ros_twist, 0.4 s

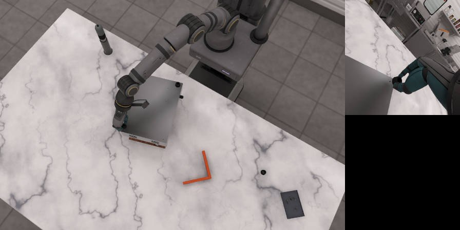R 681 -119 962, 0 0 -100, 100 0 0, 9, tips 13 23 104, 13 51 106, 5 37 54. Base. Camera 843 228 2072, -27 -17 -95, -54 84 0

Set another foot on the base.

twist: {linear: {x: 0.009, y: 0.010, z: -0.054}, angular: {x: 0.00, y: 0.00, z: 0.00}}
gripper: {position: 0.000}
thumb: {thumb_x: 0.000, thumb_y: 0.000, thumb_z: 0.000}
index: {index_x: 0.000, index_y: 0.000, index_z: 0.000}
middle: {middle_x: 0.000, middle_y: 0.000, middle_z: 0.000}
cmd_vel: {linear: {x: 0.000, y: 0.000}, angular: {z: 0.000}}
